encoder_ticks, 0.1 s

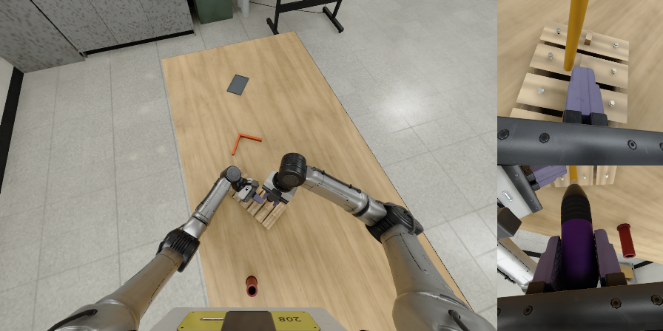R joints 34 32 -59 119 67 -98 105, 340 -82 989, -26 23 -94, -56 -83 -5, 31. L joints 17 0 -31 63 72 -92 75, 359 -49 823, -53 -73 -43, -81 59 0, 0. Torso joints 491. Base. Head 0 69. Camera 216 0 1614, 37 0 -93, 0 -100 0
2440,2407,1380,3397,2809,928,3246,31,2239,2048,1697,2763,2867,1001,2900,0,491,0,0,2048,2048,2828

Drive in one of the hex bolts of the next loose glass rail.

2409,2406,1367,3453,2770,946,3280,0,2239,2048,1697,2762,2866,1002,2899,0,491,0,0,2048,2048,2828
